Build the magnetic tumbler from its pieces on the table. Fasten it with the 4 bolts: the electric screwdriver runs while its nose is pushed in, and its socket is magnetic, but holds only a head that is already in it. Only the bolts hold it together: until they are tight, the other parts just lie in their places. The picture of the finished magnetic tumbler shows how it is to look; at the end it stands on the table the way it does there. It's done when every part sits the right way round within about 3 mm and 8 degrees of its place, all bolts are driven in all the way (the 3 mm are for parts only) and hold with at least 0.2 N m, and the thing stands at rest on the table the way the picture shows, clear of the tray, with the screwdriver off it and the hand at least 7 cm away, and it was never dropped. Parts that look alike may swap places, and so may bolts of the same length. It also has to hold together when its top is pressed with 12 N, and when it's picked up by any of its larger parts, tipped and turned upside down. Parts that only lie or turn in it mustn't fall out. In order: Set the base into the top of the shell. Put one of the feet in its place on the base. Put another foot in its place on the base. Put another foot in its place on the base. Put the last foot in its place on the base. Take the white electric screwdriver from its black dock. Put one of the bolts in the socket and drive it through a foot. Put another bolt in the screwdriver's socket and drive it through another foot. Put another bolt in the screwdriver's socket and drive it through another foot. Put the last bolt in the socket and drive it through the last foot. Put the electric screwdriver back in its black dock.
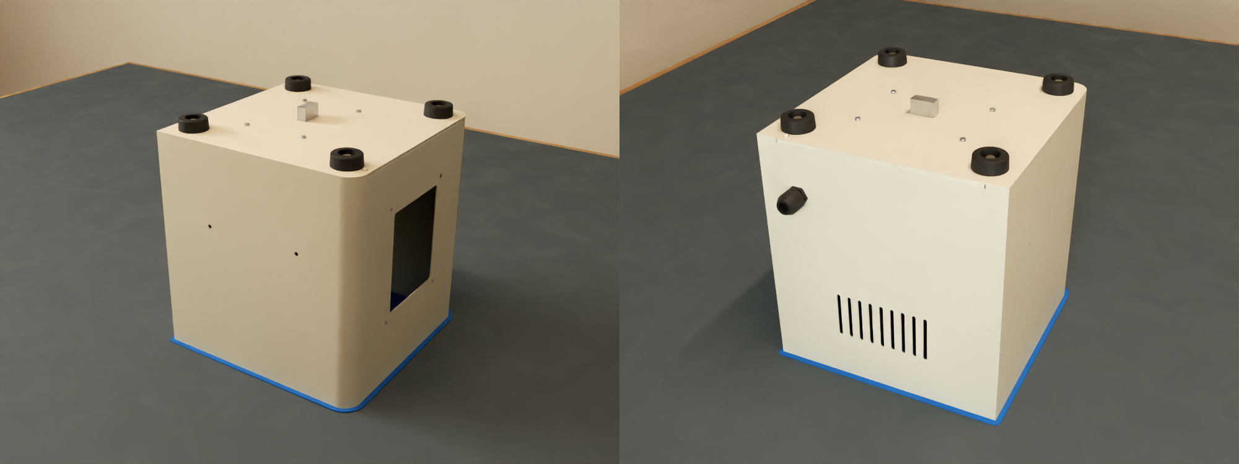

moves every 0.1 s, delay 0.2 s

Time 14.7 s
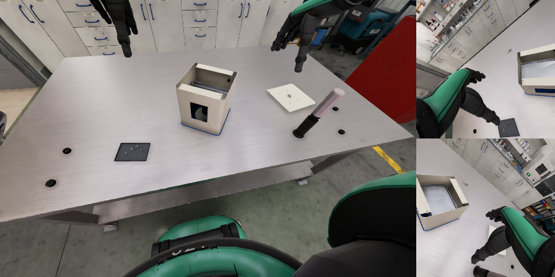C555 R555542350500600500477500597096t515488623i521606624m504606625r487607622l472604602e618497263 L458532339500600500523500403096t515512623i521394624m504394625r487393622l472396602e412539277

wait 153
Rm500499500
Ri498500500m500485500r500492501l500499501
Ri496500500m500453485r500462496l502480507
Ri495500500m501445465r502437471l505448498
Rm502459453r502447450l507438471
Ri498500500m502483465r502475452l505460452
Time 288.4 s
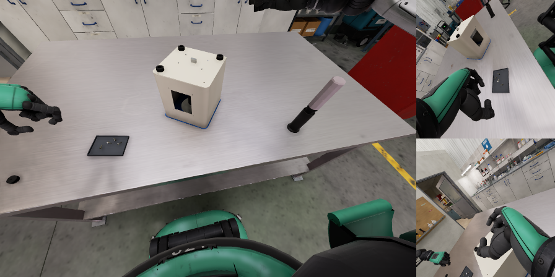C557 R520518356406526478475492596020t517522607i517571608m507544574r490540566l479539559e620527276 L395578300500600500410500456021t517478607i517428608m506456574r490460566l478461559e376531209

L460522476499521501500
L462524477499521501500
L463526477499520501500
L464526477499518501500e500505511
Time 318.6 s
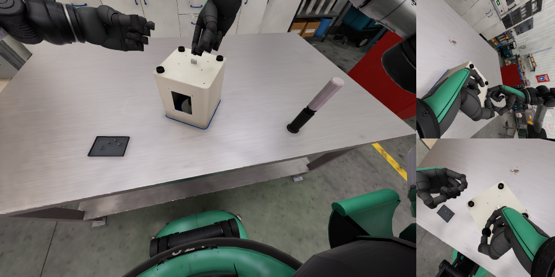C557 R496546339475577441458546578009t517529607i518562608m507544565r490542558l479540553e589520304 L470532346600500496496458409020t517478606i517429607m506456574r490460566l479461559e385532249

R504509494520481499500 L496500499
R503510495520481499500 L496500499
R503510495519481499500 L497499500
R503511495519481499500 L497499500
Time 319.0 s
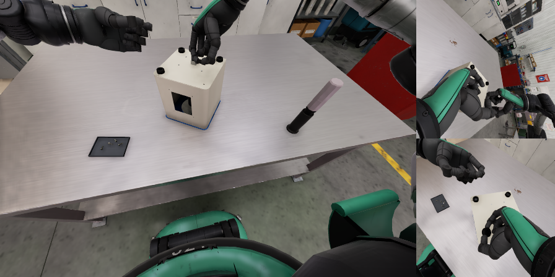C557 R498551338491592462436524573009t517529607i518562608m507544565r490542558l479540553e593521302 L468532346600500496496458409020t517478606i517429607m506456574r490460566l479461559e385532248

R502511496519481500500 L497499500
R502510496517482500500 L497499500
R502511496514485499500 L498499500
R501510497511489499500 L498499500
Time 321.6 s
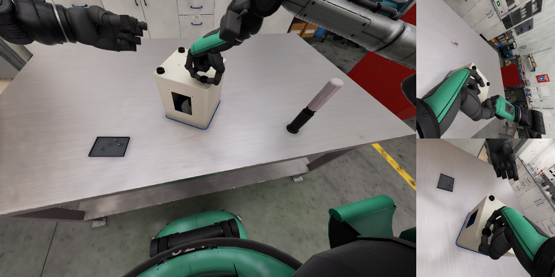C557 R500560337500600500411500546009t517529607i518562608m507544565r490542558l479540553e600526297 L466532346600500496496458409020t517478606i517429607m506456574r490460566l479461559e384533247

R500500500i501496498
Rt499501499m500500501
R500501499r500500501l500500501
R500502499i500497499m500500502
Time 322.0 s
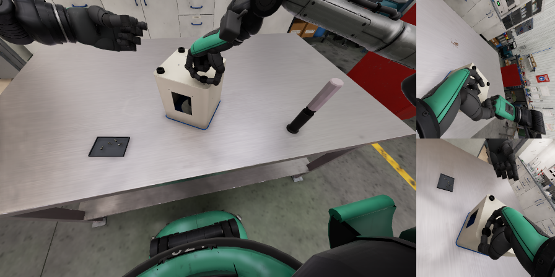C557 R500560337500600500411500546009t517529607i518562608m507544565r490542558l479540553e600526297 L466532346600500496496458409020t517478606i517429607m506456574r490460566l479461559e384533247

R500502500r500500502
R500502500l500500501
R500503500m500500501e501497500
R500503500
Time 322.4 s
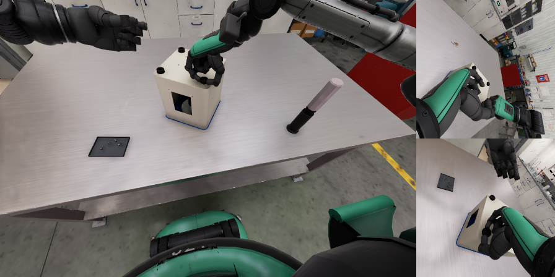C557 R500561337500600499411500546009t517529607i518562609m507544567r490542560l479540554e600526297 L466532346600500496496458409020t517478606i517429607m506456574r490460566l479461559e384533247

R500503500r500499501l500500501
Rm500500501
R500502499t500500499
R500502499
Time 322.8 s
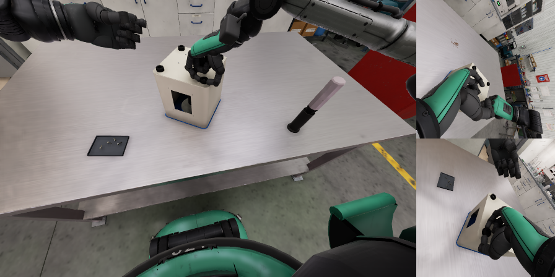C557 R500562336500600500411500546009t517529607i518562609m507544568r490541561l478540555e601525297 L466531346600500496496458409020t517478606i517429607m506456574r490460566l479461559e384532247

R500500500
R500499499
hold
hold
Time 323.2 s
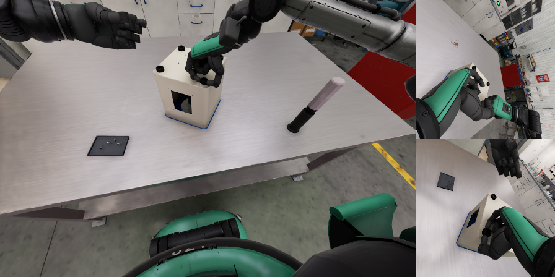C557 R500562336500600499411500546010t517528606i518562608m507544569r490541561l478540555e601525297 L466531346600500496496458409020t517478606i517429607m506456574r490460566l479461559e384532247

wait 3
Ri500499500
Rt500499500i500501500
hold
Rt500498500i500502500
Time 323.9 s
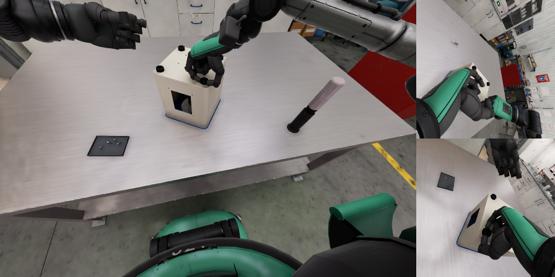C557 R500562336500600500411500546011t517528606i518562609m507544569r490541561l478540555e601525297 L466531346600500496496458409020t517478606i517429607m506456574r490460566l479461559e384532247

Rt500497500i500502500
Rt499496500i499504500
Rt500495500i499509499m500500502r500500502l500499502
Rt500498500i499507499m500500504r500500503l500499503
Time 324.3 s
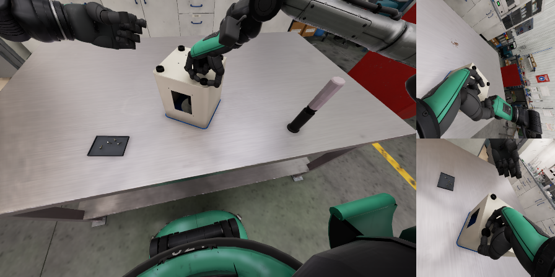C557 R500562336500600500411500546015t516524606i518565608m507544569r490541561l478540555e601525297 L466531346600500496496458409020t517478606i517429607m506456574r490460566l479461559e384532247

Rm500500504r500499504l500499503
hold
Rm500500502l500500501
hold
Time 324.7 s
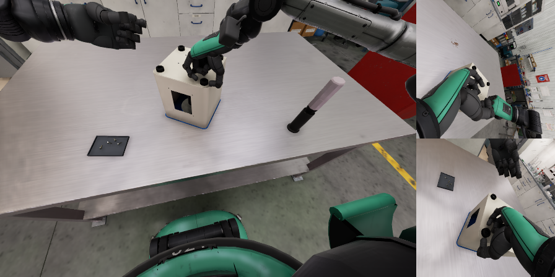C557 R500562336500600500411500546021t516522606i517572607m507544573r490540565l478539558e601525297 L466531346600500496496458409020t517478606i517429607m506456574r490460566l479461559e384532247

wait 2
R500498500
R500496500
R500494500
R500492500
R502491498
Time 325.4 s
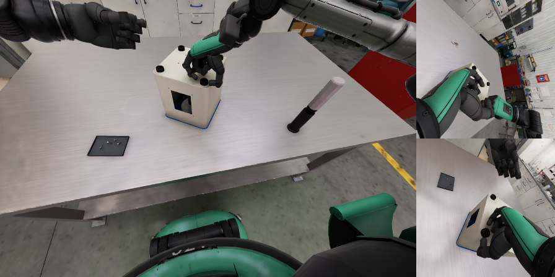C557 R500560336500600499411500546021t516522606i517572607m507544574r490540566l478539559e600525297 L466531346600500496496458409020t517478606i517429607m506456574r490460566l479461559e384532247

R504491496
R504492496
R503494497
R502496499
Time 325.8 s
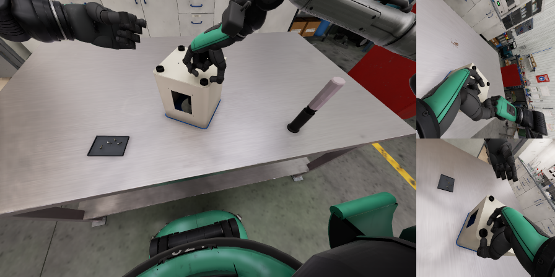C557 R501557335500600500411500546021t516522606i517572607m507544574r490540566l478539559e601524296 L466531346600500496496458409020t517478606i517429607m506456574r490460566l479461559e384532247

hold
hold
hold
hold
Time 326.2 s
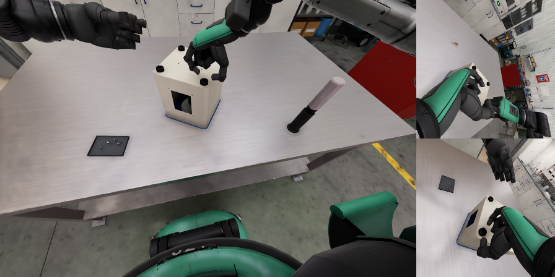C557 R502556335500600500411500546021t516522606i517572607m507544574r490540566l478539559e602523296 L466531346600500496496458409020t517478606i517429607m506456574r490460566l479461559e384532247

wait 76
R500496499
R500490499
R500482499
R501477500
R501478500
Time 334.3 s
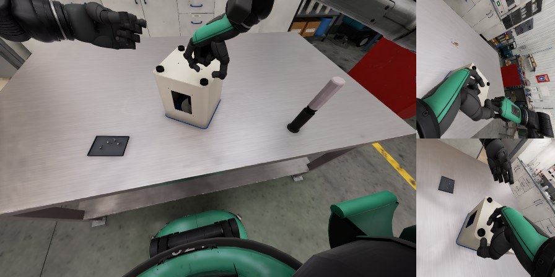C557 R502551334500600500411500546021t516522606i517572607m507544574r490540566l478539559e601522296 L466531346600500496496458409020t517478606i517429607m506456574r490460566l479461559e384532247

R500484500
R499491499
hold
hold
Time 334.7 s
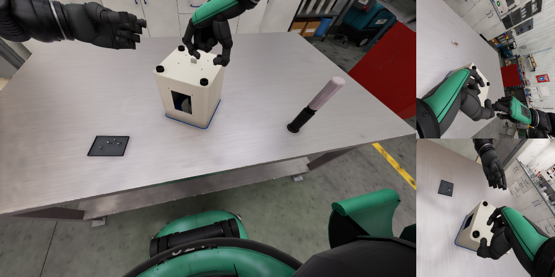C557 R502545335500600500411500546021t516522606i517572607m507544574r490540566l478539559e600520297 L466531346600500496496458409020t517478606i517429607m506456574r490460566l479461559e384532247

R501500500
hold
hold
Ri500500501
Rt501497506i500505508m499500507r500500502l501500501
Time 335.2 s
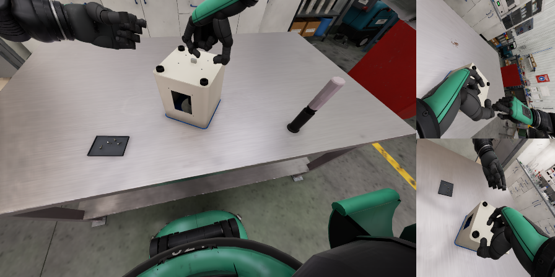C557 R502545335500600500411500546021t516522606i517572608m507544574r490540566l478539559e600520297 L466531346600500496496458409020t517478606i517429607m506456574r490460566l479461559e384532247

Rt502487515i500516516m498506526r500497517l501497509
Rt501475517i502527515m498531545r498517545l500504532
Rt499471510i504526507m497555541r496549553l494532547
Ri505515501m498548524r497563535l491562534
Rt498491499i503506499m501529504r500543511l492556511
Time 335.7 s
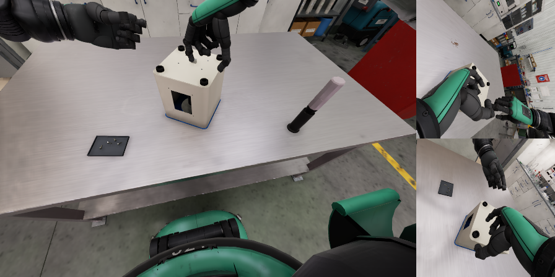C557 R502545335500600500411500546073t518498624i518600625m503572621r488555612l479544593e600520297 L466531346600500496496458409020t517478606i517429607m506456574r490460566l479461559e384532247

Rt498496499m501515499r501521499l498531495
Rr500511498l501511495
Rl501507496
Rl500506497
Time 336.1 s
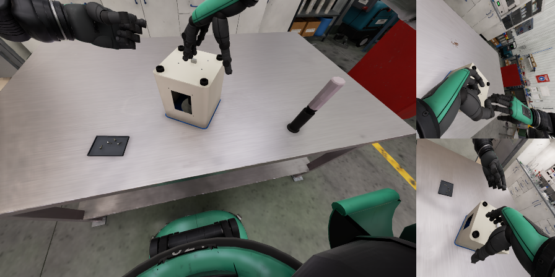C557 R502545335500600500411500546096t515488623i521605625m504605625r488602622l472599605e600520297 L466531346600500496496458409020t517478606i517429607m506456574r490460566l479461559e384532247

hold
hold
hold
hold
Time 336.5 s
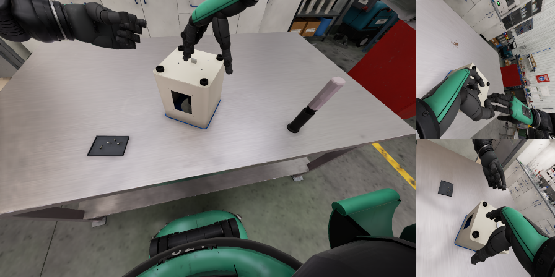C557 R502545335500600500411500546096t515487623i521605625m504606625r487606621l472604603e600520297 L466531346600500496496458409020t517478606i517429607m506456574r490460566l479461559e384532247

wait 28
Re498508502
Re495518505
Re493524507
Re491526507
Re489526506
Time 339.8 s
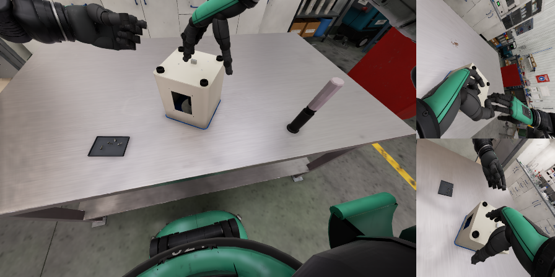C557 R502545335500600500411500546096t515487623i521604625m504606625r487606621l472604603e598526299 L466531346600500496496458409020t517478606i517429607m506456574r490460566l479461559e384532247

Re488525506
R500500499e486527506
Re483528506
Re481527504
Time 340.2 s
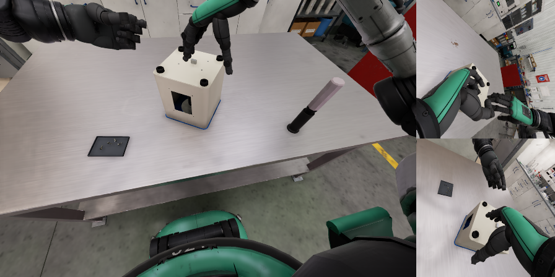C557 R502545335500600500411500546096t515487623i521604625m504606625r487606621l472604602e593538301 L466531346600500496496458409020t517478606i517429607m506456574r490460566l479461559e384532247

R500499500e484521503 L500499499t500495500i500505500
R501494501 L499496499t501489500i501510501
R504489503500501501500 L496493498501501502500t500498500i500501500
R509481506499502505500e506492499 L490492495503503504500t500498499i500502499m500500497r500500497l500500498
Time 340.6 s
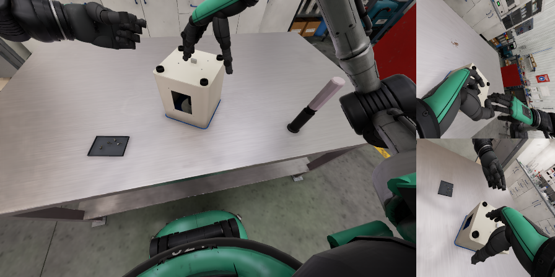C557 R502544335500600499411500546096t515487623i521604625m504606625r487606621l472604602e587546302 L466531346600500496496458409013t517473607i517434608m506456574r490460566l479461559e384532247

R517476511497502508500 L484495492506505505500t500499498i500501498
R525472516495502511500 L478498489508507507500t500497499m500500497l501500497
R532472518494501513500 L474503487509509510500i500502500m500500497r500500497
R539473519492498516500 L472508485511511513500t500498500i500502500m500500497l501499498
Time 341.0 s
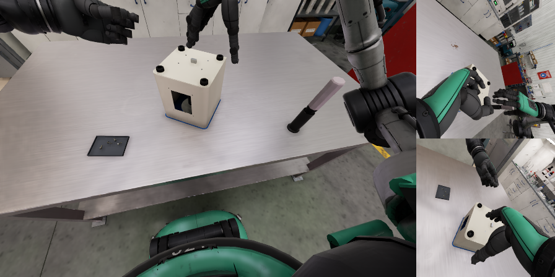C557 R508534340489599495413493549096t515487623i521604625m504606625r487606621l472604602e591543301 L459529342599508490493464407009t517470605i518436606m507456571r491460563l479461557e383532245

R544477518490496517500 L472513485513513514500m500500497r499500497l500500498
R547481517489494516500 L473516486514514515500t500498500i500502500m500500497r499499498l500500498
R549486515488493515500 L473519487514514515500t500498500i500502500m500500497r500499498l500499498e498498496
R551490513487493515500 L473520488514513515500i500502500
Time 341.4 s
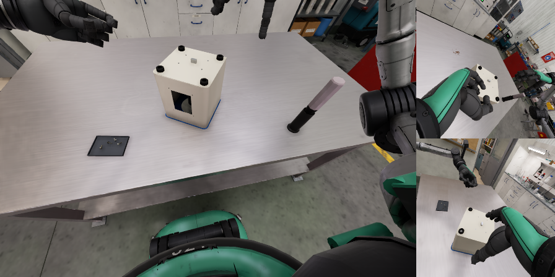C557 R526524347466592480414478546096t515487623i521604625m504606625r487606621l472604602e596544298 L447535335592532476482479404006t517468605i518438607m507456567r490459560l479460554e382533242

R552495510487495514500 L475521488514513515500t500498500i500502500r500499499l500499499
R552499508486497513500 L479523487513513515500i500502500
R552504504485501513500 L480524488513513515500t500498500
R552508500484506512500e518504484 L480524488514514515500t500501501i500499501m500500509r500502508l501502507
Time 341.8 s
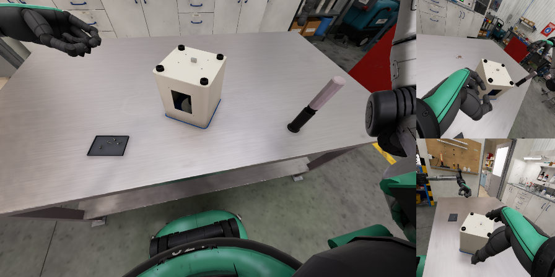C557 R545520351452579463416469544096t515487623i521604625m504607625r487606621l472604602e598544296 L437544330579554469469492405003t517466605i518440607m507456565r490458558l479459553e381532239

R553512497484512512500 L481525488514514515500
R553515495485517513500 L482526488514513515500m500501505r500501506l500501505
R549518492486519512500 L484525489513512514500m500500502
R542518490487520511500e519526460 L486524491512511513500
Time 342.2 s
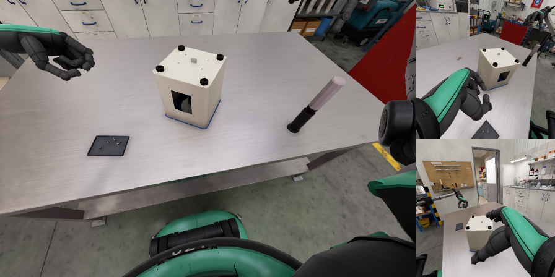C557 R569524351429555456433466565096t515487623i521604625m504607625r487606621l472604602e608548286 L426557324555578469449502414003t517466606i518440608m507457573r490460566l479461559e380533237

R536519488489520511500e506537464 L486524491511511512500
R536524486489523513500e497546462 L486524491511511513500
R538529484488526514500 L487526491512512514500
R539532481489527516500 L487528490513512514500
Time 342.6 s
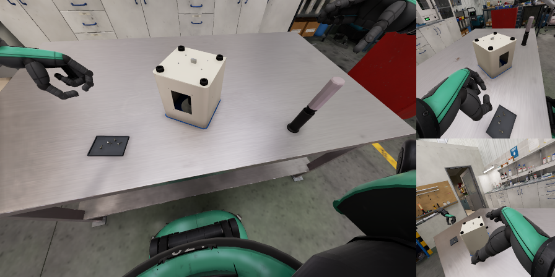C557 R586532347409534474464470588096t515487623i521604625m504607625r487606621l472604602e613563269 L419569321534591477435505424004t517467606i518439608m507457574r490460566l479461559e379534233

R537534480490525517500 L488530489513512514500
R533536480491521516500 L488530490512511513500
R527538481493517514500 L489529492510510511500
R519536484495512512500 L492525494508508509500
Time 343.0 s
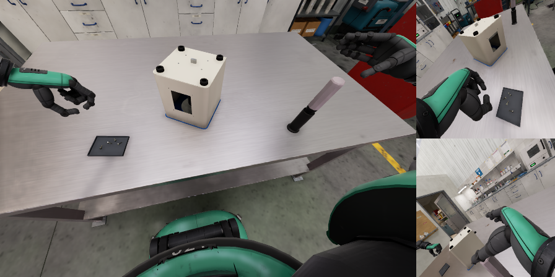C557 R602545340401509508506481598096t515487623i521604625m504607625r487606621l472604602e606581249 L413582317511599491422503438004t517467606i518439608m507457574r490460566l479461559e377536227

R512530488496507509500 L494521496506506506500
R505521492498503506500 L496515497504503504500
R500512497499501503500 L498508499502501502500
R498505499 L499504499
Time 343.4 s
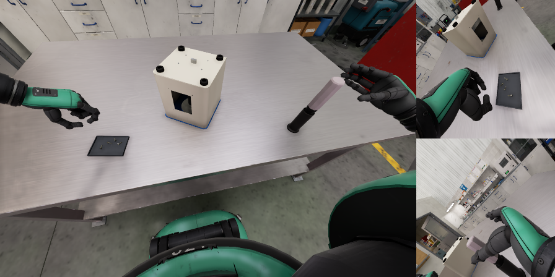C557 R608557335402496521521489597096t515487623i521604625m504607625r487606621l472604602e598588240 L410591315500600499416500445004t517467606i518439608m507457574r490460566l479461559e377537223

R498503500 L500503500
hold
hold
hold
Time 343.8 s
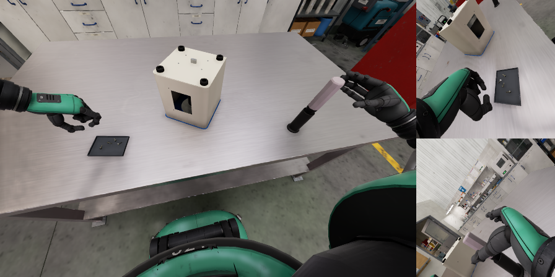C557 R608559335402496521521489597096t515487623i521604625m504607625r487606621l472604602e597589240 L410593315500600500416500446004t517467606i518439608m507457574r490460566l479461559e377537223

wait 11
R498500500
R495500500
R489499501
R481499502
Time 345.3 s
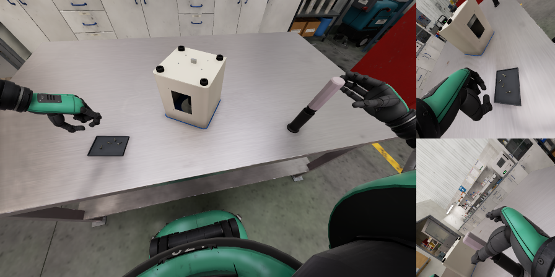C557 R607559335402496521521489597096t515487623i521604625m504607625r487606621l472604602e597589239 L410593315500600500416500446004t517467606i518439608m507457574r490460566l479461559e377537223

R474499503
R468499504
R465498505
R465498505
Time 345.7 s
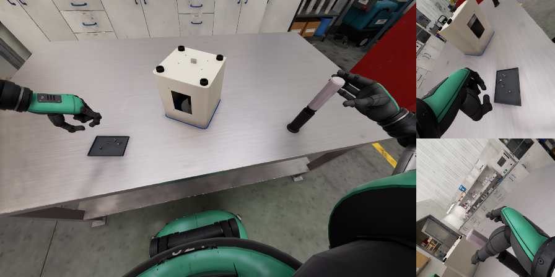C557 R598559336402496521521489597096t515487623i521604625m504607625r487606621l472604602e592592237 L410593315500600500416500446004t517467606i518439608m507457574r490460566l479461559e377537223

R468498504
R473499504
R480500503
R487500502
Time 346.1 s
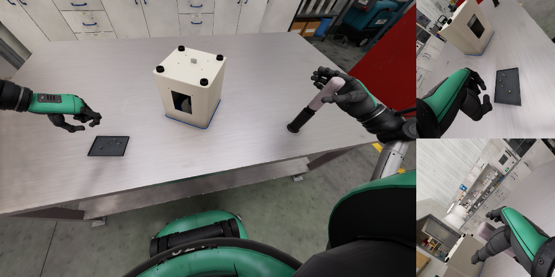C557 R583558338402496521521489597096t515487623i521604625m504607625r487606621l472604602e587595235 L410593315500600500416500446004t517467606i518439608m507457574r490460566l479461559e377537223

R493500502
R496499501
R498499500
hold
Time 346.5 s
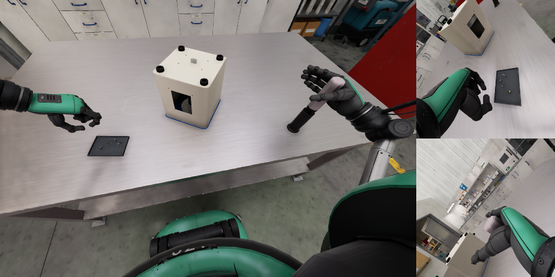C557 R578558339402496521521489597096t515487623i521604625m504607625r487606621l472604602e585595235 L410593315500600500416500446004t517467606i518439608m507457574r490460566l479461559e377537223

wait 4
Rt500501500i500499500
Rt504511503i500478503m500490501r500498501
Rt512535503i500446488m501463493r500477501l501489505
Rt516557493i499438458m501436462r502437478l504458504
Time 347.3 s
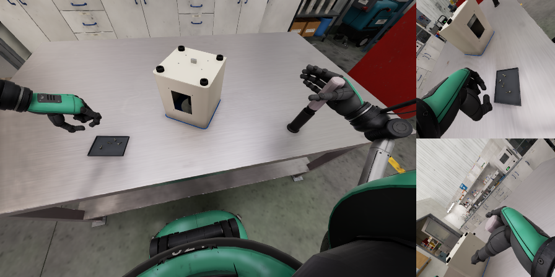C557 R578558339402496521521489597096t515489623i521602626m504606625r487606621l472604602e585595235 L410593315500600500416500446004t517467606i518439608m507457574r490460566l479461559e377537223

Rt512561480i499465438m501447447r503436451l506435480
Rt507543478m501475451r502462440l505448450
Rt505521484i501505482m500496477r501491463l501477452
Rt502512488i500503490l500500472
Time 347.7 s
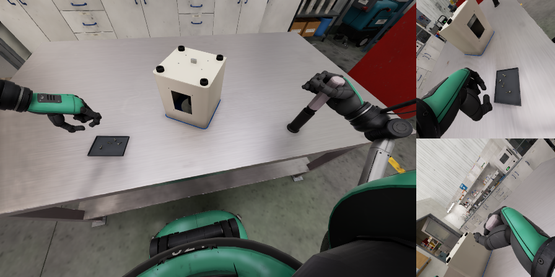C557 R578558339402496521521489597000t531551614i520538577m505540581r489539587l478545596e585595235 L410593315500600500416500446004t517467606i518439608m507457574r490460566l479461559e377537223

Rt500505494i500503489m500501491r500501487l500505482
Rt500507492i500504488m500501489r500502486
Rt501507495i501505487m501501488r501503484l501505481
R502497499t501506495i501506487m501502487r501504483l501506480
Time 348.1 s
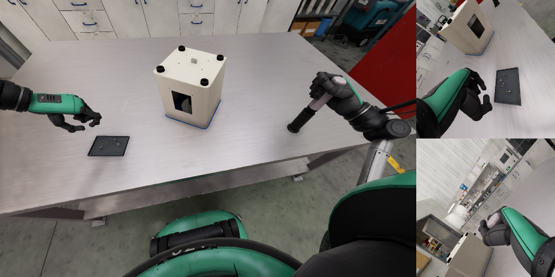C557 R577558339402495521521489597000t533561604i520538574m505538575r490535573l478534571e585595235 L410593315500600500416500446004t517467606i518439608m507457574r490460566l479461559e377537223

R502492499i501506486m500502486r500504482l501507479
R502482499t501507497i501507485m500503486r500505481
R501471500t501507497m500504485r500506481l500507479
R500462500t501508497i501507485m500504484r500506480l500507478
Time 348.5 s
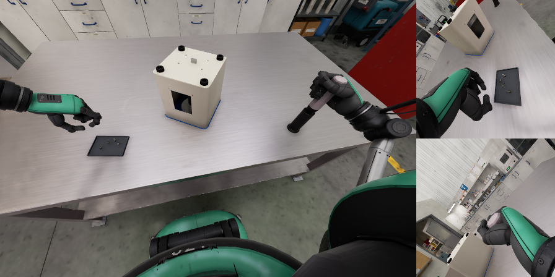C557 R578556339402494520521489597000t534561602i520538573m505538574r490534572l478533570e586595235 L410593315500600500416500446004t517467606i518439608m507457574r490460566l479461559e377537223

R499457500499500498500i500507484m500505483
R499455500t500510496r500506479
R501455500t500511495m500505483l500508477
R501455499t500512494m501505482r500506478l501507477
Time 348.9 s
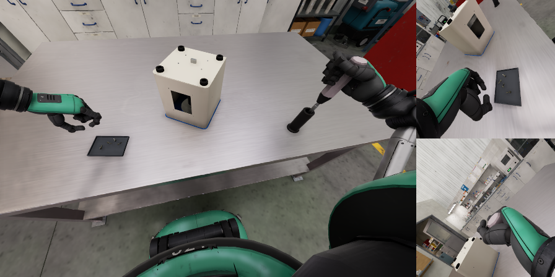C557 R578537339402496521521490597000t535560604i520537573m505538573r491534571l478532570e594591240 L410593315500600500416500446004t517467606i518439608m507457574r490460566l479461559e377537223

R500456498t500513492i501507484l500509476
R499455498
R499455499t499513491i501507483m500505482r500506477l500509475
R499459499t499513491l500509476
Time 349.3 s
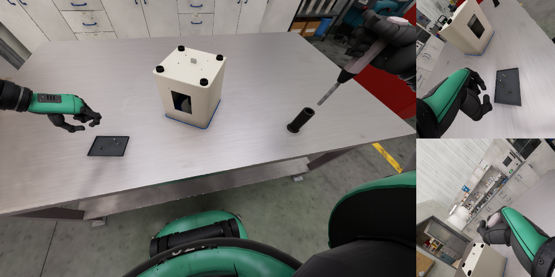C557 R578521339402496521521490597000t535560605i520537573m506537573r491534571l478532569e603584246 L410593315500600500416500446004t517467606i518439608m507457574r490460566l479461559e377537223

R500466499m500505481r500506476l500509475
R501475499i500507482
R501483499m500504481
R500491500m500504480
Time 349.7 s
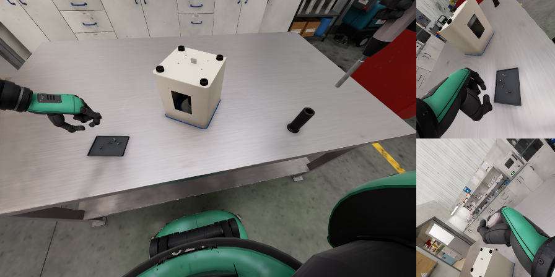C557 R578504339402496521521490597000t535561604i520537573m505537573r491533570l479531569e610576252 L410593315500600500416500446004t517467606i518439608m507457574r490460566l479461559e377537223

R500496500i501506482
Rl500510476
Ri501506481m500505479
hold
